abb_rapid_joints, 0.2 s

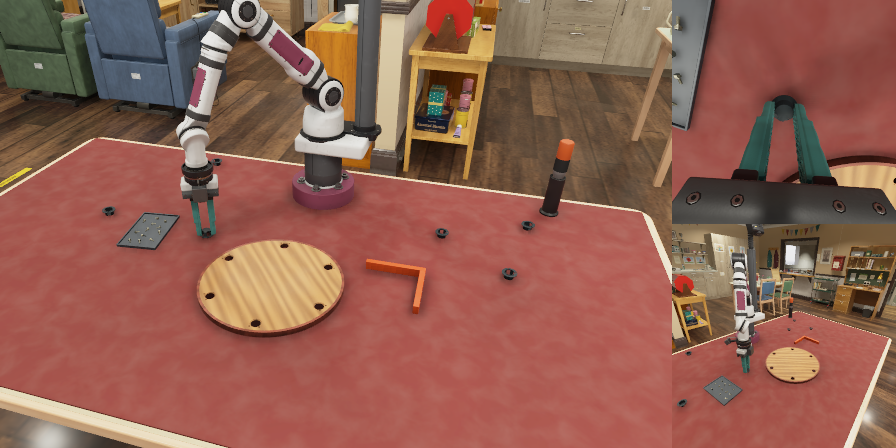R joints 38 38 118 -6 26 -72, 277 -213 18, 1 0 -100, -45 89 0, 21. Camera 1225 368 724, -81 -22 -54, -27 96 1
MoveAbsJ [37.8,38.5,118.3,-6.0,26.3,-71.7], vmax, fine, tool0;
g_MoveTo 20.7;

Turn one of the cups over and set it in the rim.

MoveAbsJ [37.3,36.0,118.2,-6.9,29.3,-71.9], vmax, fine, tool0;
g_MoveTo 14.9;
